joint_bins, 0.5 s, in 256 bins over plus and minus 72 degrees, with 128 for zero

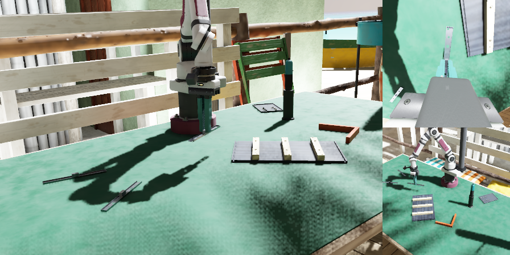R joints 30 25 120 -12 40 -152, 293 -173 93, -1 -1 -100, 92 39 -1, 7. Camera 1165 -850 396, -78 56 -26, 60 80 -5

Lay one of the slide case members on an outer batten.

94 134 124 127 125 136 1
